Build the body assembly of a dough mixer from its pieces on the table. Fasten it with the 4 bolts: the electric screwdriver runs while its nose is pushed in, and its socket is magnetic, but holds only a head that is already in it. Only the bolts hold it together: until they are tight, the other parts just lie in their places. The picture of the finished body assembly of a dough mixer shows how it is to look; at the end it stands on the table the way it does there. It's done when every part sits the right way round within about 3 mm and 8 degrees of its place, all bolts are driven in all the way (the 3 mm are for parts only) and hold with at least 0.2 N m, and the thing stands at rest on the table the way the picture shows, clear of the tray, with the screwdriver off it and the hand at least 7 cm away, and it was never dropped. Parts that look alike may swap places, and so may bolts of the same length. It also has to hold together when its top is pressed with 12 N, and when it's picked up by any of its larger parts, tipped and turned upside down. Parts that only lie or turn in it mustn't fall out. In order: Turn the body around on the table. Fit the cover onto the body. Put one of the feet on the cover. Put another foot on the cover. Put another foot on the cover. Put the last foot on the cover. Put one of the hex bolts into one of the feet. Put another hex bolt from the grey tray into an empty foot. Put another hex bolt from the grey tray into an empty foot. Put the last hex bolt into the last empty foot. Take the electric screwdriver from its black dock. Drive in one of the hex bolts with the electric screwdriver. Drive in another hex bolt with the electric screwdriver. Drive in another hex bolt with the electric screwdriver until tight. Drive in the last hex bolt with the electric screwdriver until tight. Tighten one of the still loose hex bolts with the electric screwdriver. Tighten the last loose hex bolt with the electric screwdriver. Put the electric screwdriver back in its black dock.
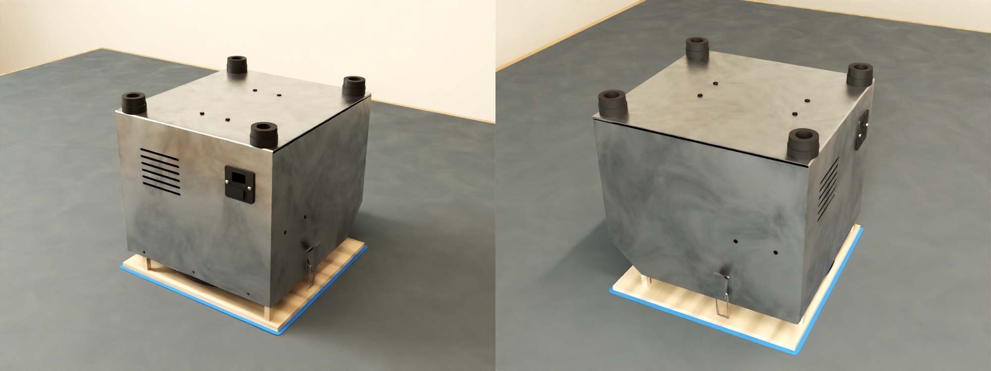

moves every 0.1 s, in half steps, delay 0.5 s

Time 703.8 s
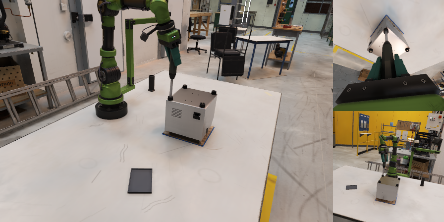C527 R508555471531594516454500589033e433507514

hold
hold
hold
hold
hold
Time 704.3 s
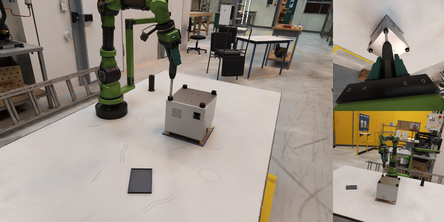C527 R508555471531594516454500589033e433507514

hold
hold
hold
hold
hold
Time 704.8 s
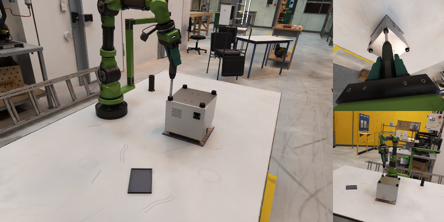C527 R508555471531594516454500589033e433507514

hold
hold
hold
hold
hold
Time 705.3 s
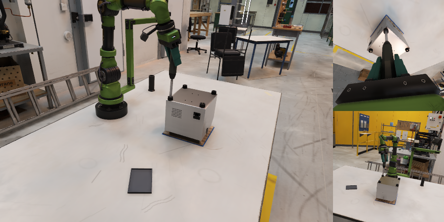C527 R508555471531594516454500589033e433507514

hold
hold
hold
hold
hold
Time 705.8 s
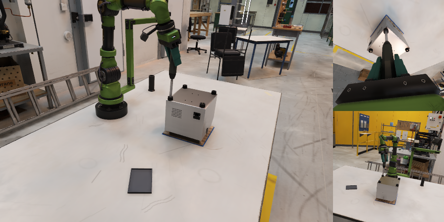C527 R508555471531594516454500589033e433507514

hold
hold
R500500500
R500494500
R500484500
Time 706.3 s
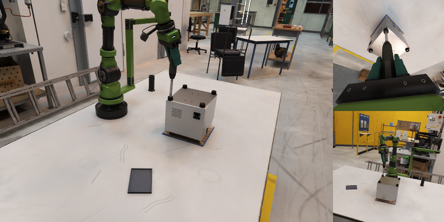C527 R508555471531594516454500589033e433507514

R500466500
R505456498
R521456489
R541460482501498498500
R564474473
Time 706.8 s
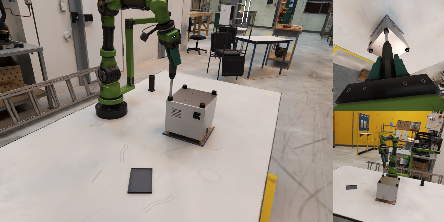C527 R508554471531594516454500589033e433507513

R579486466501498498500
R587494463501496496500
R587496463e577544433
R579504468501498496500
R564508473501498496500
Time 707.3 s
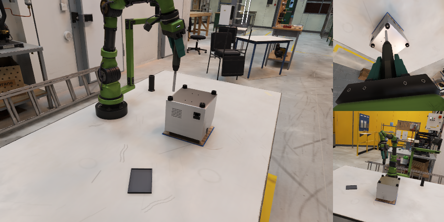C527 R514544468531594517453500588033e442509507

R543510484
R523510492
hold
hold
hold
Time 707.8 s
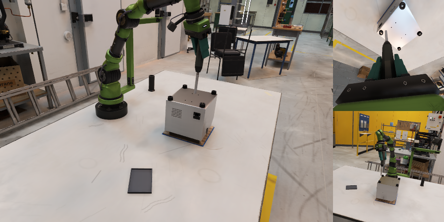C527 R536544459532593519451499587033e462521491

hold
hold
hold
hold
hold
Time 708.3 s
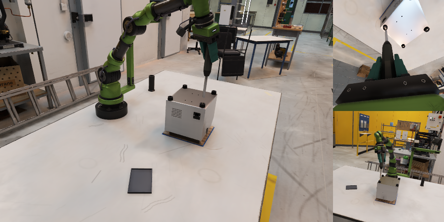C527 R540546457533593519450500587033e464523489

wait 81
R500504504
R499510513497498501500
R499516519497498503500
R496522522499500504500
R497522518
R499520508499500502500
R500520500
R500518500
R499512497
